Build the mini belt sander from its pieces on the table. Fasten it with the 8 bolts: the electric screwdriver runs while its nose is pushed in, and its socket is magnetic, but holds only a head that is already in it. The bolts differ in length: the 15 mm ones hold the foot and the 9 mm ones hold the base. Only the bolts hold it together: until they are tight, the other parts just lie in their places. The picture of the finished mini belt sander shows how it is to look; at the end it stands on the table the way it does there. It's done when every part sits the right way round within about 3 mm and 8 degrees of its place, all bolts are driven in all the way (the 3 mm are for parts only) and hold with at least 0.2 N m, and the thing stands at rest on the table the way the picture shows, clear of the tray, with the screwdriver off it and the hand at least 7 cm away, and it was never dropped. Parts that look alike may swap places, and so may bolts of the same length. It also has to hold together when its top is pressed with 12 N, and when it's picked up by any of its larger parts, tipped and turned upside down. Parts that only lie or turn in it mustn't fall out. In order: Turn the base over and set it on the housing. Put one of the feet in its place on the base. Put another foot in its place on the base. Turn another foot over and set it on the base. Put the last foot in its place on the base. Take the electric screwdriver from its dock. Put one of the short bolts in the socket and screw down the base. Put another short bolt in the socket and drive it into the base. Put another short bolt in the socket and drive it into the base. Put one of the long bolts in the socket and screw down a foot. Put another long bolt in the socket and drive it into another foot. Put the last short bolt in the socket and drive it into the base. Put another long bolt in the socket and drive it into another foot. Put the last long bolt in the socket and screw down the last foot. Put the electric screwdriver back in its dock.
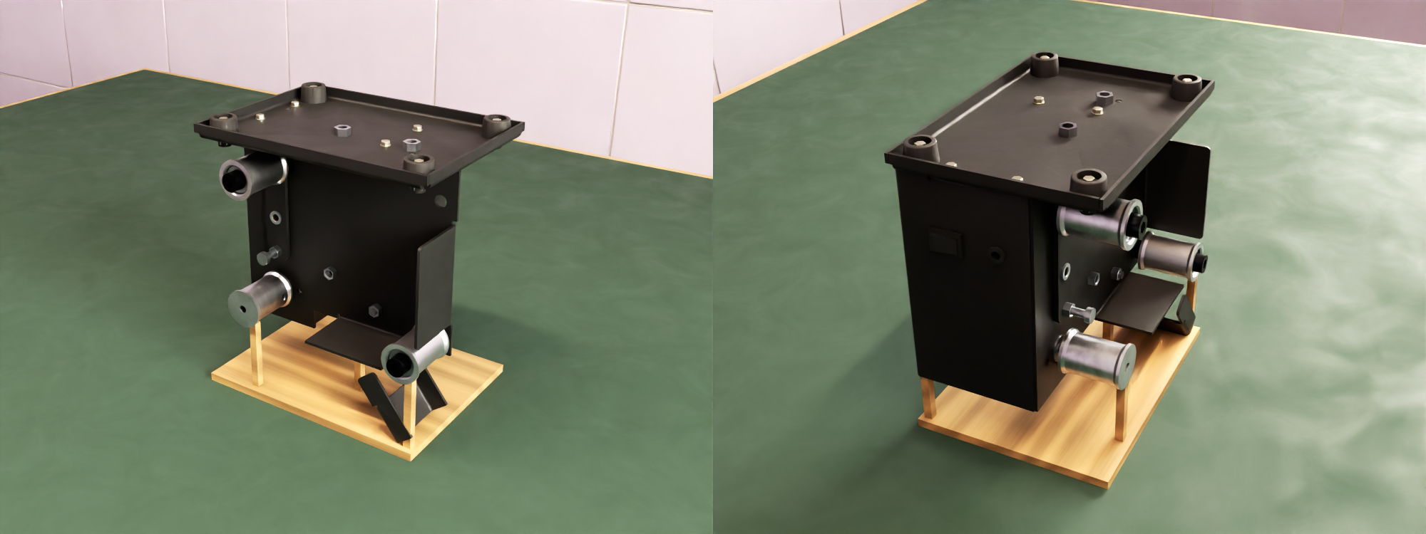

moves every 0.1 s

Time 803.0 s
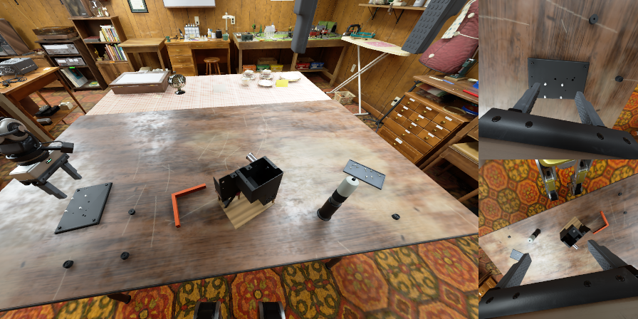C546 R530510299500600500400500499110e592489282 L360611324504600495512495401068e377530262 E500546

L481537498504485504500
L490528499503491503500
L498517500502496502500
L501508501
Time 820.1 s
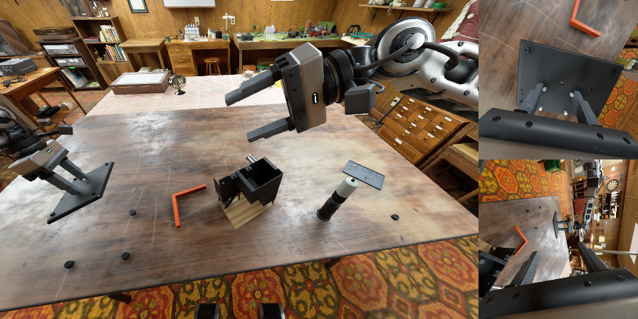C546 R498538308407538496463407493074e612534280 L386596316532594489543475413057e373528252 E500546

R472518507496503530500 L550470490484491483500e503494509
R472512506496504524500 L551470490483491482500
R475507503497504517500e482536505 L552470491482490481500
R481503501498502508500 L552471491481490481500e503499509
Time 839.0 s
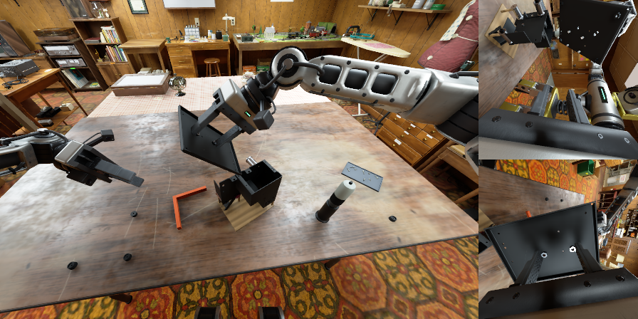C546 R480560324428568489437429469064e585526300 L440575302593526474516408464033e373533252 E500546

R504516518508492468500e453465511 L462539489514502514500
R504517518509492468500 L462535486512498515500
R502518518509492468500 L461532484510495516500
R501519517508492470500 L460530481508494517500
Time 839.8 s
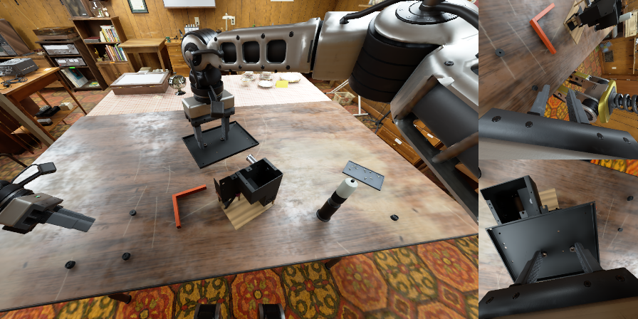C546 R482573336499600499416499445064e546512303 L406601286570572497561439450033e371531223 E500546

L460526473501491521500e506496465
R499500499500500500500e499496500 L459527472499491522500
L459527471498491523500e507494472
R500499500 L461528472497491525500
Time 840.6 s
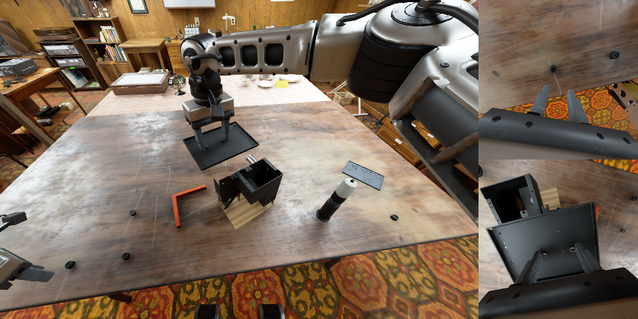C546 R482574336499600500417500445064e546512303 L376625266507600500596494473033e373526209 E500546

L497513505499498507500
L500507504
hold
hold
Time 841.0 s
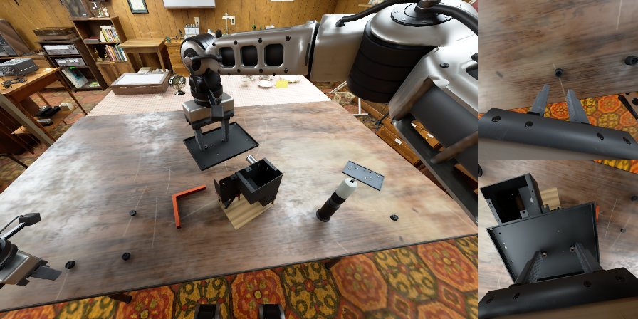C546 R482575336499600500417500445064e546512303 L375629268500600500597500474033e372527213 E500546

hold
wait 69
L500501500
L501503504
L501506508
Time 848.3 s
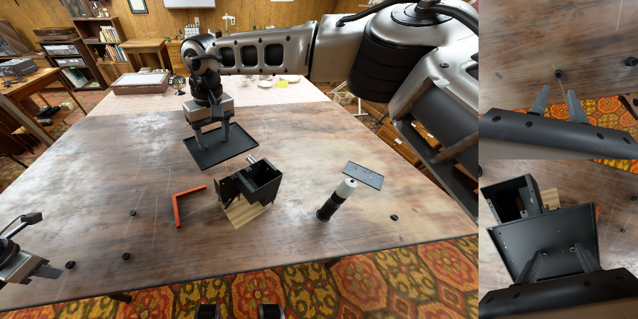C546 R482575336499600500417500445064e546512303 L375630269500600500597499474033e372527214 E500546

L501510512
L501512514
L501511511
L500509506
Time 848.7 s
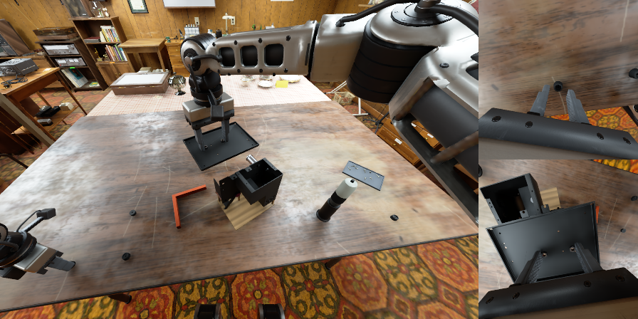C546 R482575336499600500417500445064e546512303 L375634274500600499597499474033e371530221 E500546

L500508503
L500508501
L500505500
hold
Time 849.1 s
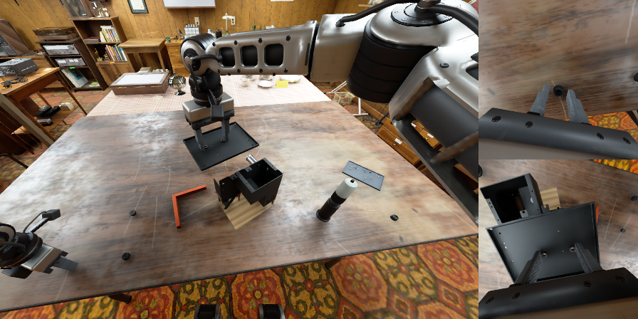C546 R482575336499600500417500445064e546512303 L375637274500600500597499474033e370531224 E500546

hold
L500500500
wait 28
L500500500500500501479
hold
hold
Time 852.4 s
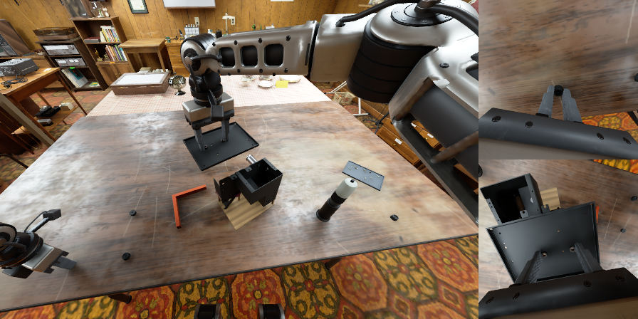C546 R482575336499600500417500445064e546512303 L375637274499600500597500474017e370531224 E500546

hold
hold
L500500499500500499494
hold
hold
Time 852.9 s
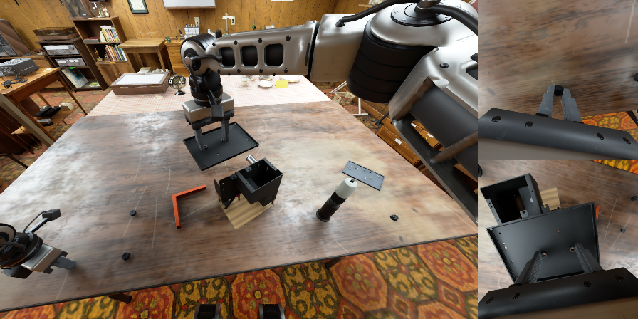C546 R482575336499600500417500445064e546512303 L375637274500600499597499474017e370531224 E500546

L500500500
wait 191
R501499499
R505501497
R511504494499500499500
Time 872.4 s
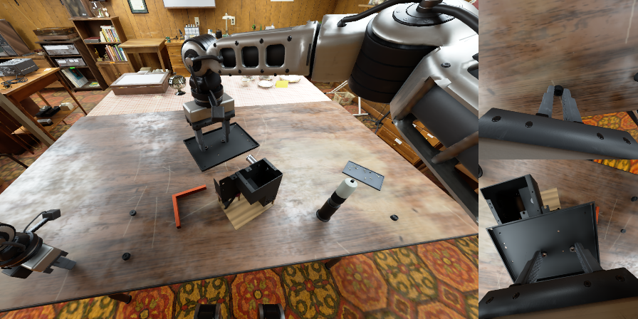C546 R482575336499600500417500445064e547512303 L375637274500600499597499474017e370531224 E500546

R518508489
R523511485499500498500
R526512484498500498500
R526513484498500498500
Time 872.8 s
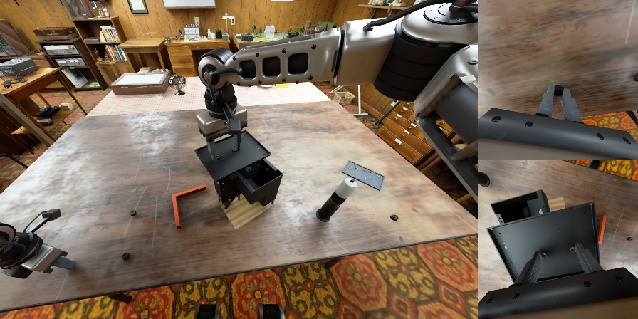C546 R492580330501600498417500445064e557512304 L375637274500600500597499474017e370531224 E500546

R525513484498500498500e522497499
R522512486
R514512491499500499500
R507512496
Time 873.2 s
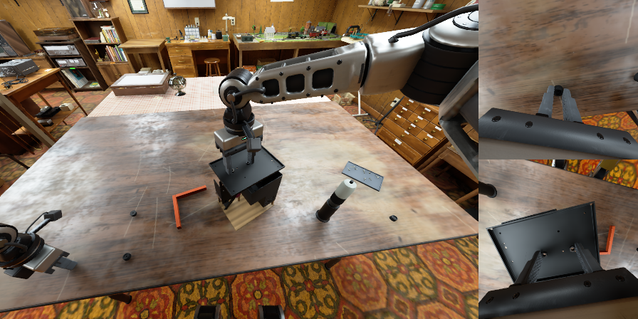C546 R501587325503600497417500445064e565513304 L375638274500600499597500474017e370531225 E500546

R502508499
R501505499500500499500
R500504499
R500503499
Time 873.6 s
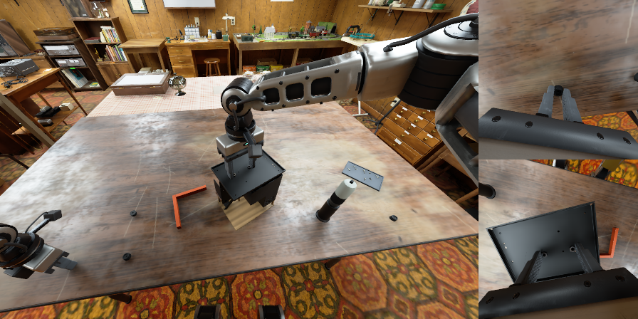C546 R501591324503600496417501445064e565515304 L375638274500600499597500474017e370531225 E500546

hold
hold
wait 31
R500500500
R500502500
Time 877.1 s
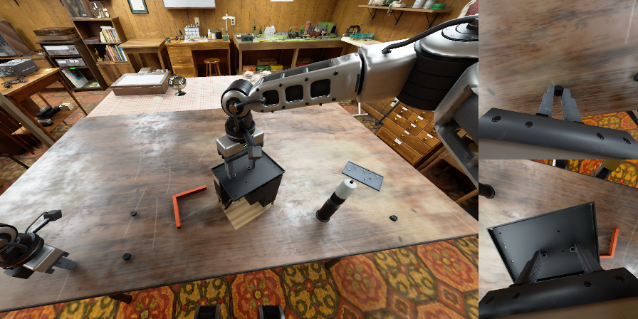C546 R501591324503600496417501445064e565515304 L375638274500600500597500474017e370531225 E500546

R500503500
R500503500
R500503500
R500503500
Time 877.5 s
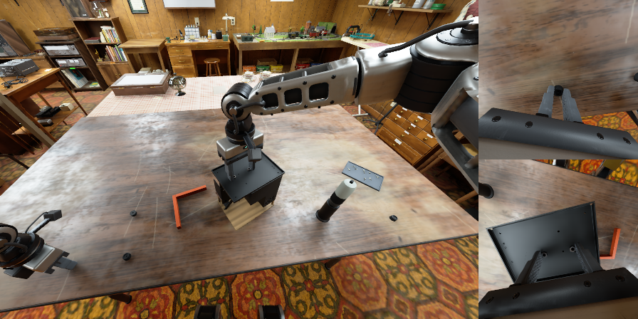C546 R501593324504600496417501444064e565516304 L375638274500600500597500474017e370531225 E500546

hold
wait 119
R500502500500500500514 L500500500
R500502500500500500510 L500495500
R500501500 L500489500e501500489
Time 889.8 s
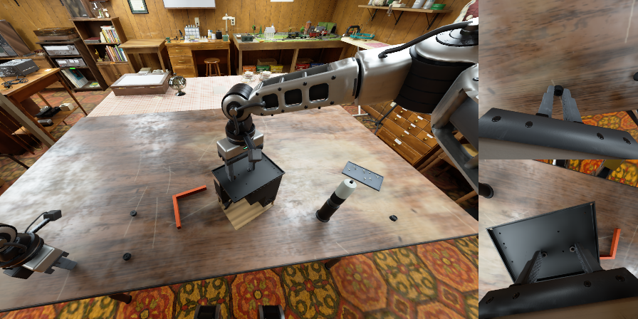C546 R501593324503600496417501444064e565516304 L375638274500600499597500474017e370531225 E500546

R500497500 L503479502499500500500
R500490500 L508471505498500500500
R503478501499503500500 L521470513497500500500
R508472502497506501500 L534475520496500500500
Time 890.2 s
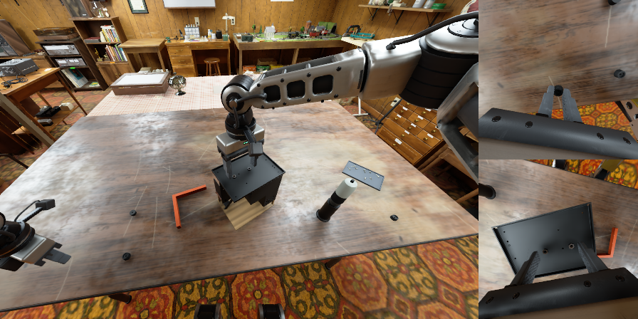C546 R502588325503600496416500446074e566514304 L380625277500600497597499474017e371529220 E500546

R522475507495512503500e522489494 L541480525
R537482511493517503460 L544483526498501500500
R547491513493518503500 L546484526498501499500
R550499512495518504500 L546484526498501499500
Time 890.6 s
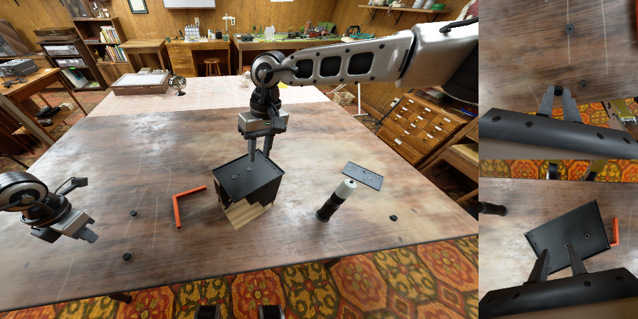C546 R516580329497599487406492466034e579512300 L398618288500600494596498473017e370532233 E500546

R551504511496518503500 L545484525499501500500
R551506509497517503500e537505482 L545483524500502500500e507502541
R551508508499517502500 L545482523
R551509506500517501500 L545480523501501500500
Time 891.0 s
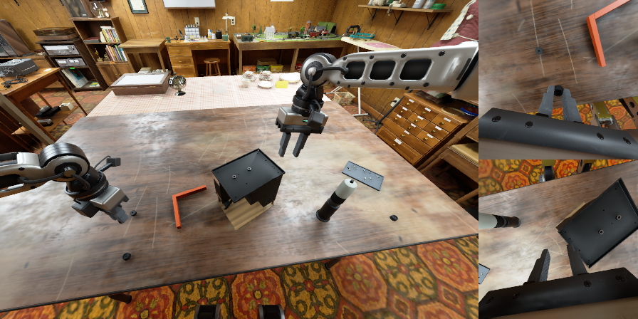C546 R538582333488598485401487492034e596515292 L418610299500600493596498472017e373533251 E500546

R551512504500517501500 L545480521501501500500
R551513502500517501500 L545478521502501500500
R551514501500517501500e527507475 L546476521502501500500
R551515500501517500500 L546475519502501500500
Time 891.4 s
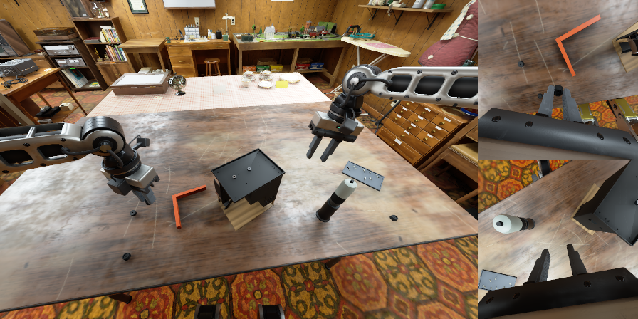C546 R560587334483598489403485518034e609519282 L437600308499600495595499470017e380532269 E500546

R552515498501516500500 L545475518e526489537
R552515495501516499500e521508473 L544474517502500499500
R551516495502517499500 L545474516e531487533
R551517494501517499500e517512474 L545474514502500500500
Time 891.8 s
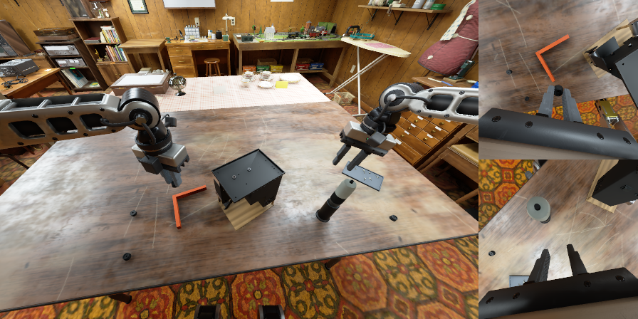C546 R580594333481598494409485538034e619522271 L454591315500600498595500470017e393529285 E500546

R551515493501516498500 L547474514502499500500
R551518490500516497500 L546479512501498500500e540488526
R550516491501516497500e510507478 L543485513501497500500
R549518489501516497500 L537498510500497500500
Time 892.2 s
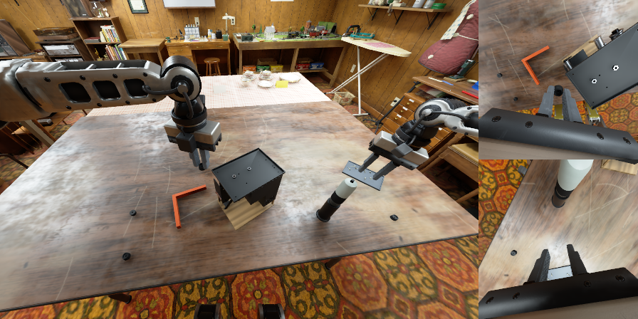C546 R605601329484599501422487562034e624526260 L476580321499600500596501472017e410522296 E500546

R548519488501517497500 L524508506500498499500
R549521486500517497500 L509513502
R548521485499517496500 L501509501
R547522485499517496500 L499504500
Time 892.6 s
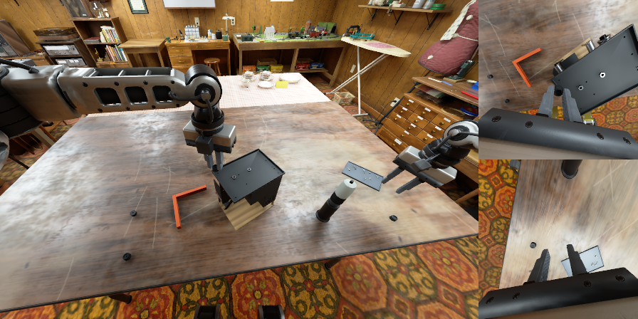C546 R626611324489599504440490579034e627530254 L483584323500600500597500474017e415525299 E500546

R545524483498517495500
R544526480498518495500 L500500500500499501500
R533528481497518495500 L500500500
R520529484496518495500 L500500500500500500500
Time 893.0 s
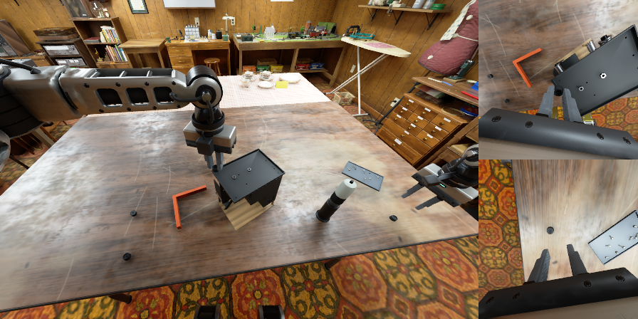C546 R643620317495600504460495591034e627533254 L483584323499600500597501475017e416525300 E500546

R506523491497512496500
R497515495499505498500
R495508498
hold
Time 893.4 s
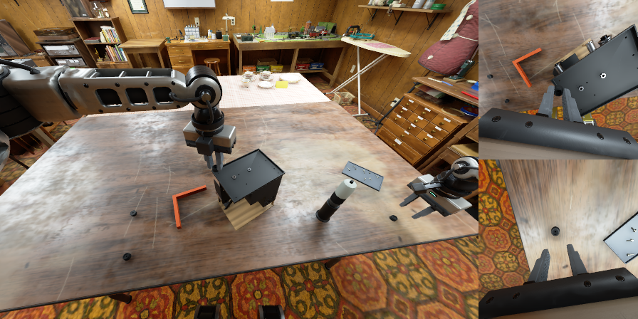C546 R645630313500600500474500596034e626535255 L483584323499600500597500475017e415525299 E500546

R499500500
hold
hold
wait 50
R497502499 L500502501
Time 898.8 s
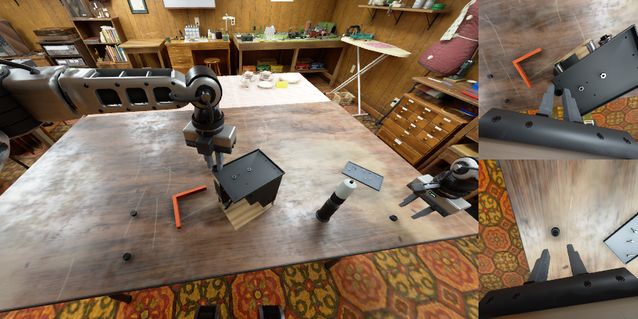C546 R645629313500600500473500596034e626535255 L483584323499600500597500475017e415525299 E500546

R493505498 L501506504
R489509497 L502508505
R486512496e501505497 L502509504
R487512496 L501508503
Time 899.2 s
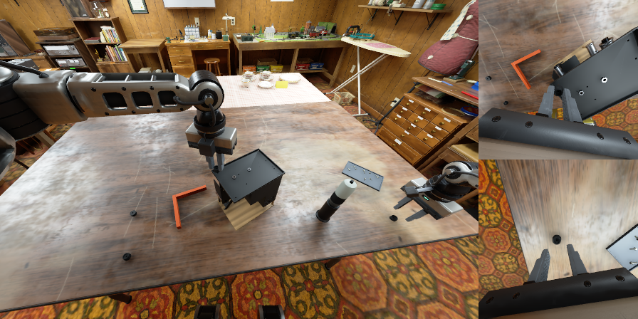C546 R640632312500600500473500596034e626535255 L483587325499600500597501475017e416526300 E500546

R492511498 L501507501
R496509499 L501505501
R499509500 L500506500
R500506500 L500504500
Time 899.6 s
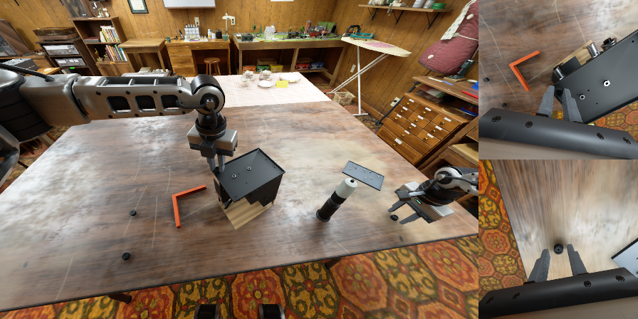C546 R638636311500600500473500596034e626536256 L484589325499600500597500475017e417527300 E500546

hold
hold
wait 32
R500501500
hold
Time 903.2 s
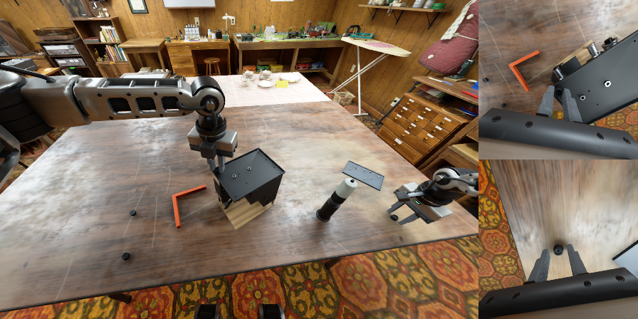C546 R638637311500600500473500596034e626536256 L484590325499600500597500475017e417527300 E500546

R500501500
R500500500500500500479
R500500500
hold
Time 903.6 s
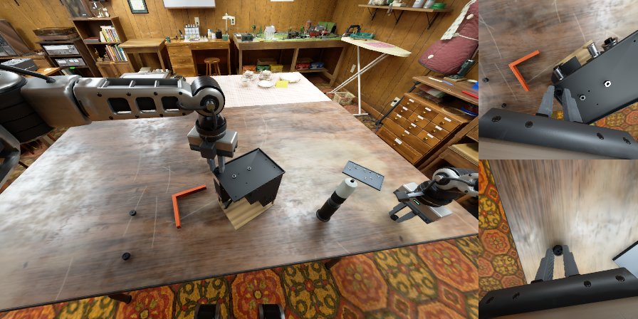C546 R638637311500600500473500596018e626537256 L484590325499600500597500475017e417527300 E500546

hold
hold
R500500500500500500493
R500500500500500500504
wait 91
R500498500 L500500500500500500514
R500493500 L500500500500500500510
R499485501500501500500 L500498500
